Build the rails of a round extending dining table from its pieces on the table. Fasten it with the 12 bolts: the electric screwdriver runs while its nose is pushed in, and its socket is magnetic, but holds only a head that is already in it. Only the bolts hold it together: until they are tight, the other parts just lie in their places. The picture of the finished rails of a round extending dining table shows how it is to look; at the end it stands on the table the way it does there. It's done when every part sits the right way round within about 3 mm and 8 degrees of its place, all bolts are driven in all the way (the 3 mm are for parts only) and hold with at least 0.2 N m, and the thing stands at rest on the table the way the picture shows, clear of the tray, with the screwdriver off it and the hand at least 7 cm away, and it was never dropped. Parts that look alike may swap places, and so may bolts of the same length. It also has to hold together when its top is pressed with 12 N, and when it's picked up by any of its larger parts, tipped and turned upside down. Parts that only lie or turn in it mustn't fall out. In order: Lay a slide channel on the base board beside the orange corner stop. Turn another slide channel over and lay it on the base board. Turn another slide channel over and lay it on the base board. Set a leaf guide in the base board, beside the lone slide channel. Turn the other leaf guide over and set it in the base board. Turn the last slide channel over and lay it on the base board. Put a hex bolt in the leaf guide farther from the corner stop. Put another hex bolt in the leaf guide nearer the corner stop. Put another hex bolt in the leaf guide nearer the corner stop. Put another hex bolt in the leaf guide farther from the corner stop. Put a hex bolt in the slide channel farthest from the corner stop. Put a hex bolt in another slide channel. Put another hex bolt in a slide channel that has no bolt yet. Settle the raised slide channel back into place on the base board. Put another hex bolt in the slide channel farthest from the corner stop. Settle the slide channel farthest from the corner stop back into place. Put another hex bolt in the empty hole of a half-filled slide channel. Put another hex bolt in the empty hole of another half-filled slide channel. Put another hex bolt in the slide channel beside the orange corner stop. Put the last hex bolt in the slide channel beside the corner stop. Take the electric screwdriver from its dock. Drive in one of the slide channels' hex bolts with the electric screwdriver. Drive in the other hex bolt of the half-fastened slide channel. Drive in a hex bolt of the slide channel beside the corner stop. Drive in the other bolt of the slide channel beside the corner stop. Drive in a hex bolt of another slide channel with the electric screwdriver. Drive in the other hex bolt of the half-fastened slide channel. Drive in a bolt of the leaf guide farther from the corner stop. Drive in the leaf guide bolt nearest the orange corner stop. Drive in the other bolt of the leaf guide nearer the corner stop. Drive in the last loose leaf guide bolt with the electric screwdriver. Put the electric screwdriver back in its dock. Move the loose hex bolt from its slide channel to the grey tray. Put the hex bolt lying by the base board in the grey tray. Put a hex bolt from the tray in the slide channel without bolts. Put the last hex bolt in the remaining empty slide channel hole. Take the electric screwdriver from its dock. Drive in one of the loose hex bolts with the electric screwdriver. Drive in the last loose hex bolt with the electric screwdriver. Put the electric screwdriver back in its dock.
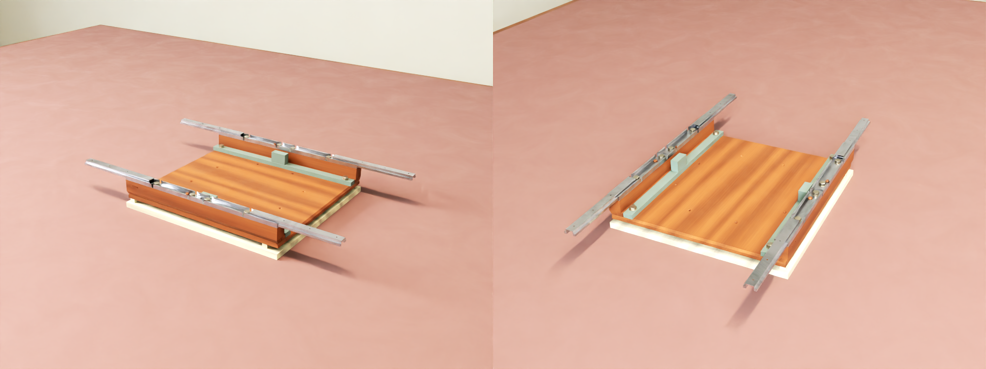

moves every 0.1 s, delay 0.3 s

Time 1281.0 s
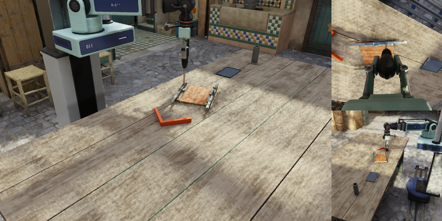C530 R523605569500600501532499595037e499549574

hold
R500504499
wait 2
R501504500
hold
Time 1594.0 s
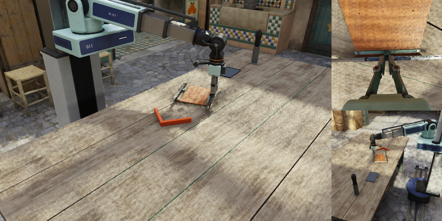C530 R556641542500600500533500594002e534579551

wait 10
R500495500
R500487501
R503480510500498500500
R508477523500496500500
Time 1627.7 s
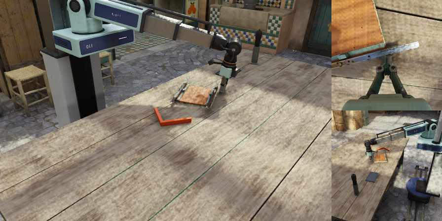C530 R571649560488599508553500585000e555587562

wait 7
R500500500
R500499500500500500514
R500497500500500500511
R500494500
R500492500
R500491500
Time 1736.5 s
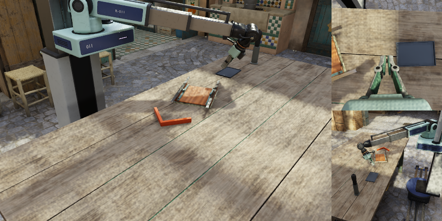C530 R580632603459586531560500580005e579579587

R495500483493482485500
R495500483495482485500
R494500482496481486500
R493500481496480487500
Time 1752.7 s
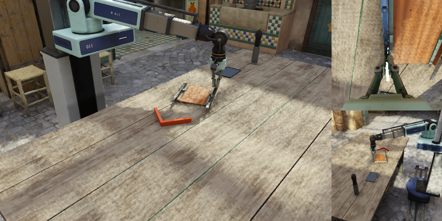C530 R561638554500600500406500533005e538577561

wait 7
R500501500
R500502500
R500504500
R500504500
R500504500
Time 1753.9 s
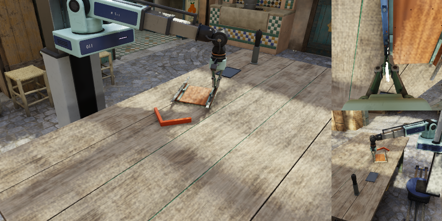C530 R561639554500600500406500533005e538577561

R500503500
hold
hold
hold
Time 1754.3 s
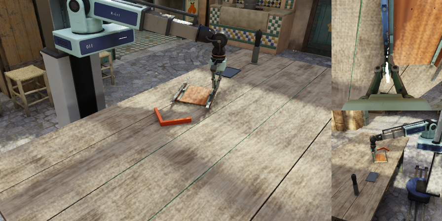C530 R561640554500600500406500533005e538578561

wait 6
R500500500500501500500
R500500500500502500500
R500501500
R500502500500502500500
hold
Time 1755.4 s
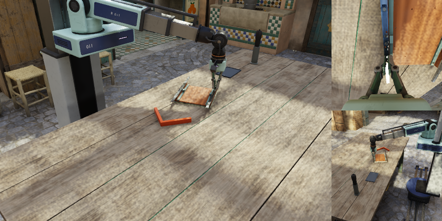C530 R561640554500600500406500534005e538579561

hold
hold
hold
hold
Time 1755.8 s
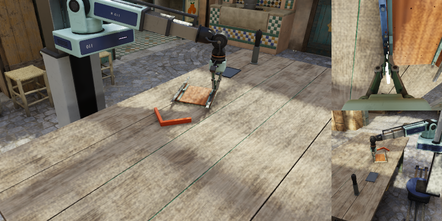C530 R561641554500600500406500535005e538579561

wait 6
R500500500500500500504
hold
hold
hold
hold
hold
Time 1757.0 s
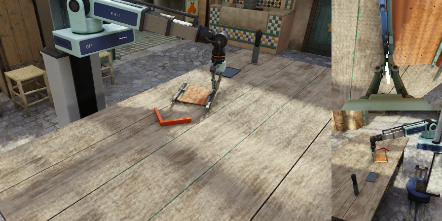C530 R561641554500600500406500535011e538579561

hold
hold
hold
hold
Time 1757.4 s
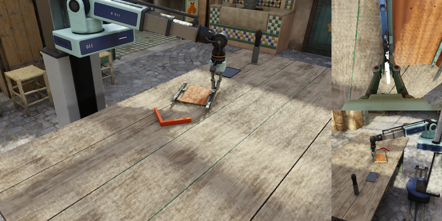C530 R561641554500600500406500535010e538579561

hold
hold
hold
hold
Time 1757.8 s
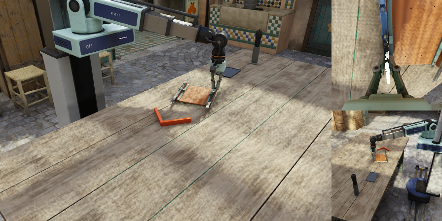C530 R561641554500600500406500535010e538579561

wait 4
R500499500
R500496500
R500494500
R500494500500500500507
R500496500
hold
R500499500
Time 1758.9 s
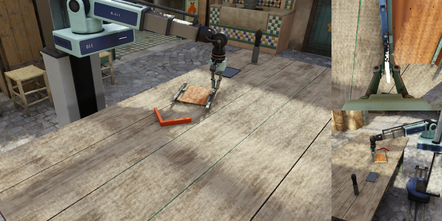C530 R561639554500600500406500535010e538578561

hold
hold
hold
hold
hold
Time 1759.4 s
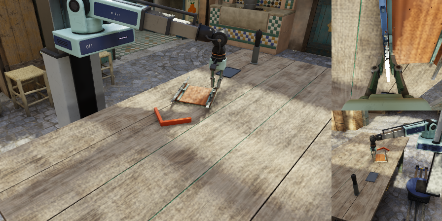C530 R561639554500600500406500535017e538577561

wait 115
R500499500
R500491500
R500480500
R501463501
R502448503500501500500
R505439508500503500500
R509436513500505500500
R514439521500508500500
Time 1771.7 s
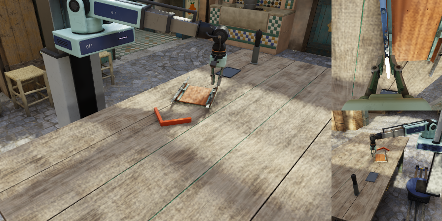C530 R561631554500600500406500535017e538569561

R520443529500511500540
R526450537500515500540
R531458544500518500540
R534467549500520500500
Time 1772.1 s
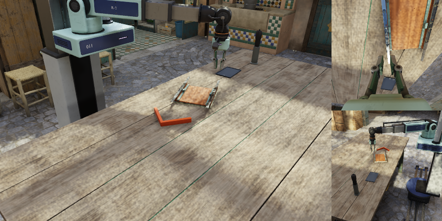C530 R563613557500600500408500540017e539555564

R536476553501521500500
R538485555501522500500
R540492556501522500500
R540497556500522500500
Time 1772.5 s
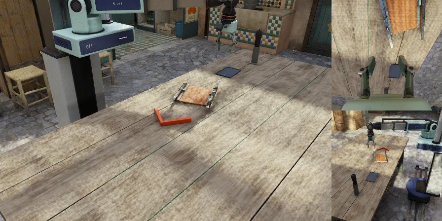C530 R573598571500600499417500556060e548542575

R540499557500522499500
R539500557500523499500
R539500557500523499500
R539500557501523500500
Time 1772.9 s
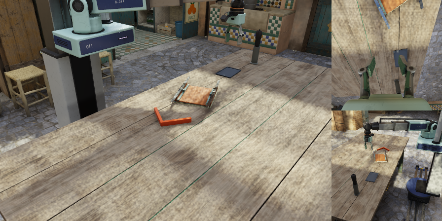C530 R585594589500600500434500575060e561539590

R539500557501522500500
R540500557501522500500
R540500557500522499500
R540501557500523499500
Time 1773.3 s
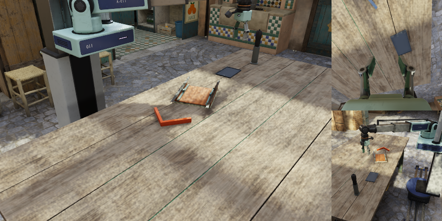C530 R598594607500600499455501589060e574539607

R540501556500523499500
R540501556500523500500
R540501556501523500500
R540501556501523500500
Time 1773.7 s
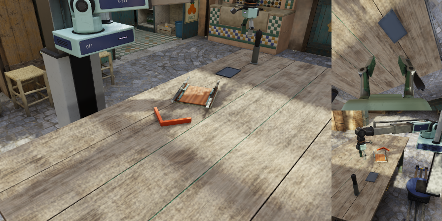C530 R613594628500600499483501598060e590539628

R540500557501522499500
R538499554500521499500
R534499551500520500500
R529499543500517500500
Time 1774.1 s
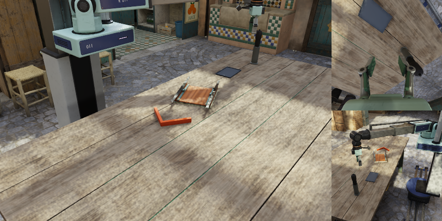C530 R625594645500600500506500600060e601539640

R525500537500514500500
R520500528500511499500
R514500520500508499500
R508500512
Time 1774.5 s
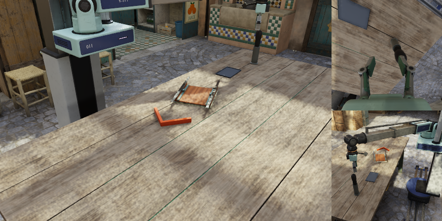C530 R637594663500600499531501595060e615538658

R504500505501502500500
hold
hold
R500500500500500500500
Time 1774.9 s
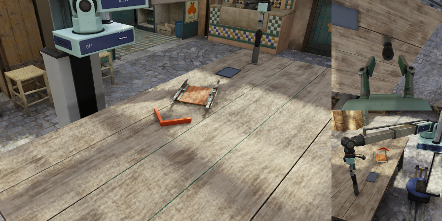C530 R642594669500600499539501592060e618539663

hold
hold
hold
hold
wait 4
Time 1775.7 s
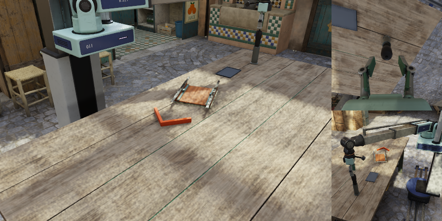C530 R642594670500600500539500592060e619539663

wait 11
R500502500
R500509499
R500518499
R500527499
R500532499
R500533499
R500530499
